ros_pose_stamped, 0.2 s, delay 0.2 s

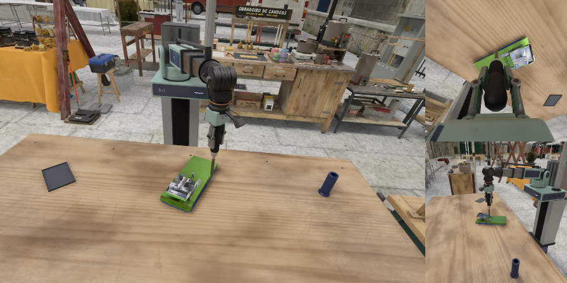R 652 223 252, 1 1 -100, 69 -73 0, 32. Base. Camera 1276 181 686, -82 4 -57, -1 100 8
pose: {position: {x: 0.6519, y: 0.2225, z: 0.2522}, orientation: {x: -0.929, y: -0.370, z: -0.006, w: 0.001}}
gripper: {position: 0.0316}
base: {forward: 0.0000, left: 0.0000, turn_left: 0.000}

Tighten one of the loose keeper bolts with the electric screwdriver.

pose: {position: {x: 0.6535, y: 0.1807, z: 0.2179}, orientation: {x: -0.929, y: -0.370, z: -0.005, w: -0.002}}
gripper: {position: 0.0000}
base: {forward: 0.0000, left: -0.0002, turn_left: 0.000}
